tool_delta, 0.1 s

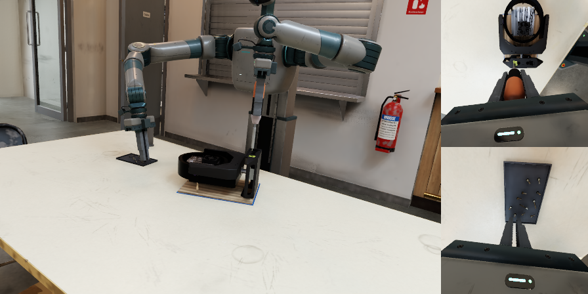R -278 445 1407, 19 98 -12, 55 0 84, 9. L 133 174 1140, 0 100 1, 7 -1 100, 35. Base. Camera 475, 2 26 97, 100 -8 0

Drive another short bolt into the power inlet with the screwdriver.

R502499508500500500501 L500500499500500500490 B500500500
